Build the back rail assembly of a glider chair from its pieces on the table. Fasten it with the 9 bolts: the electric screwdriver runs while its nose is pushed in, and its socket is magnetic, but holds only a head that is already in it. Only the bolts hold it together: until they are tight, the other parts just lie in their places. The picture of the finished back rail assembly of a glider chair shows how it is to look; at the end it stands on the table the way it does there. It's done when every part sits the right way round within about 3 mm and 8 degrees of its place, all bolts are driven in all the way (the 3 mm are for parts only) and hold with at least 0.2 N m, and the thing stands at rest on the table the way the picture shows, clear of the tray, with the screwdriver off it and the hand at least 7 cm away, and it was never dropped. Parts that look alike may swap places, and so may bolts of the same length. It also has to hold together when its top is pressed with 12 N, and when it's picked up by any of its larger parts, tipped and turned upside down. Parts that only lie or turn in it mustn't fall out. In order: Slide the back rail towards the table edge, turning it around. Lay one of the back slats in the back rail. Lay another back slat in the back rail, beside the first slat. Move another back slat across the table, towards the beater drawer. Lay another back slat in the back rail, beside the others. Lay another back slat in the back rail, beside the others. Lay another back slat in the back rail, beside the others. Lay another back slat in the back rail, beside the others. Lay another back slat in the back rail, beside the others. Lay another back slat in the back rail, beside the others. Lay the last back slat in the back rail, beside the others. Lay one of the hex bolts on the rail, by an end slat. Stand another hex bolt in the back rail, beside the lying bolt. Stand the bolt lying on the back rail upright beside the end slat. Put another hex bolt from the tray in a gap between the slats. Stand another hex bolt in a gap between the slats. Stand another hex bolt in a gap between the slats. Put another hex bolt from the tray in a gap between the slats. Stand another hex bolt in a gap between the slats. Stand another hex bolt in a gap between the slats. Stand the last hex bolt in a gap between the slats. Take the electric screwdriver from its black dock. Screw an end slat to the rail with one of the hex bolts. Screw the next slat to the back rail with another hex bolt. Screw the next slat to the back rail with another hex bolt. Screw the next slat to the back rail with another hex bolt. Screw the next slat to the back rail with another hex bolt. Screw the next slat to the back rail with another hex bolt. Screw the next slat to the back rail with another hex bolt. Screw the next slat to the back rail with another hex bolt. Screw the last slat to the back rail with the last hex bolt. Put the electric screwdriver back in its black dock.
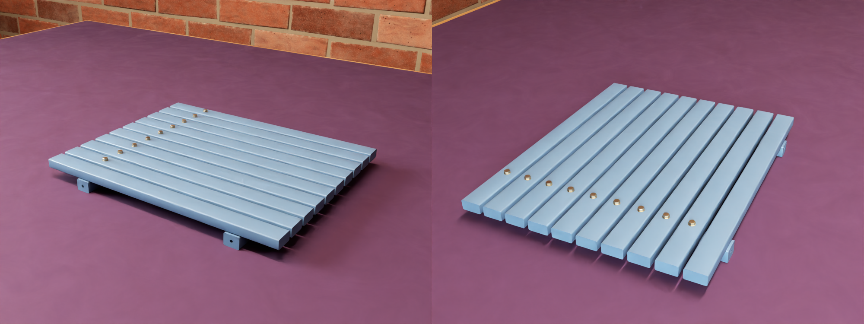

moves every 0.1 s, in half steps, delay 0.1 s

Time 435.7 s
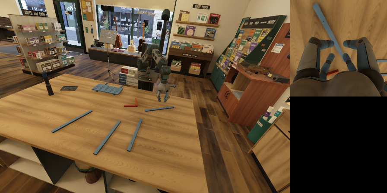C530 R554643486504599486415496447045t500468658i532500658m500532657r467500658e523549554

R493490520511562495500
R492490518511562495500
R492488518512562497500
R492488517510562499500
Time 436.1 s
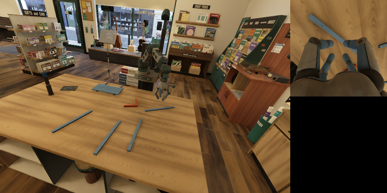C530 R552641489503600491401502485046t500467657i532500658m500532657r468500658e523547555

R494490518510562499500
R494492518510560499500
R494492516509552502500
R495492512507538502500
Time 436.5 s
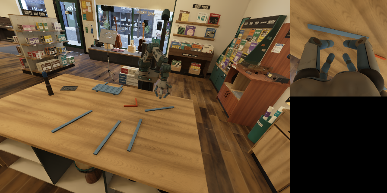C530 R551639494501600498406501534046t500467657i532500658m500532657r468500658e524546556

R498496509504524501500
R499498504
R498500500500504500500
hold
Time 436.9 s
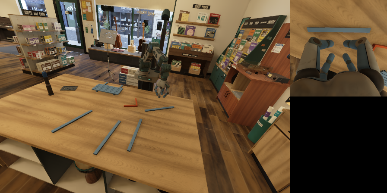C530 R550638495500600500410500544046t500467657i532500658m500532657r468500658e524545556

R500500500
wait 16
R500502498
R503512495
R504524491
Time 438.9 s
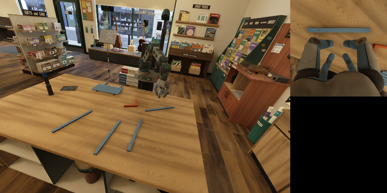C530 R550638495500600500410500544046t500467657i532500658m500532657r468500658e524545556

R506544484
R508560475
R511572472
R512574474
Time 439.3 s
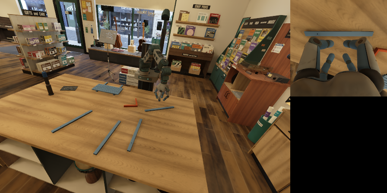C530 R552647491500600500410500544046t500467657i532500658m500532657r468500658e527551551

R509566479
R506558482
R503546489
R502534493
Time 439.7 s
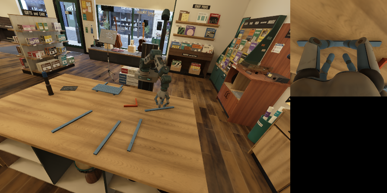C530 R554663486500600501410500544046t500467657i532500658m500532657r468500658e531561543

R500522498
R500512500
hold
hold
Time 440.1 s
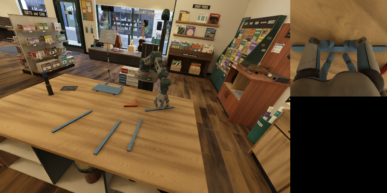C530 R554667486500600500410500544046t500467657i532500658m500532657r468500658e531563542

R500500500
Rt500507500i492500500m500494501r508500500
Rt500512500i487500500m500489501r513500500
Rt500512500i487500500m500488500r513500500
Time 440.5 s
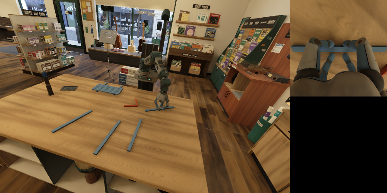C530 R554667486500600500410500544039t500471658i529500658m500530658r471500658e531563542

Rt500512500i488500500m500487500r512500500
Rt500503498i494500496m500493496r507500496
Rt500506497i489500495m500489495r512500494
Rt500507496i489500494m500489494r513500494
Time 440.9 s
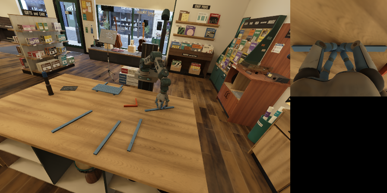C530 R554667486500600500410500544022t500480658i520500658m500521658r479500658e531563542

Rt500508497i487500495m500487495r514500494
Rt500509496i486500494m500486494r515500493
Ri485500493m500485493r516500492
Rt500510495i484500492m500484492r517500492
Rt500511495i483500491m500483491r519500491
Rt500512494i481500490m500481490r520500490
Ri480500490m500480490r521500489
Rt500513493i479500489m500479489r522500488
Rt500514493i478500488m500478488r523500488
Rt500515493i477500488m500477488r524500487
Rt500516492i476500487m500476487r525500486
Ri475500486m500475486r527500485
Rt500517491i474500485m500474485r528500484
Rt500518490i473500484m500472484r529500483
Rt500519490i471500483m500471483r530500482
Rt500519489i470500482m500470482r531500481
Rt500520489i469500481m500469481r532500480
Rt500521488i468500480m500468480r533500479
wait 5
R498496500
R498486500
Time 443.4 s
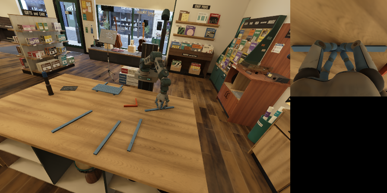C530 R554667486500600500410500544021t500481657i519500658m500521658r480500658e531563542

R498468500
R494452501500498500500
R481452507500490500500e475474517
R462460514500482500500
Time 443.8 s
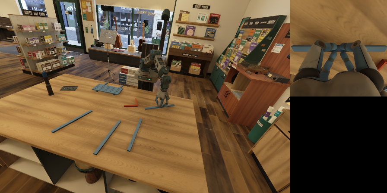C530 R553660486500600500410500543021t500481657i519500658m500521658r480500658e530560544

R435474521500472502500
R417486530500464502500
R407492532502458501500
R403494531502456500500
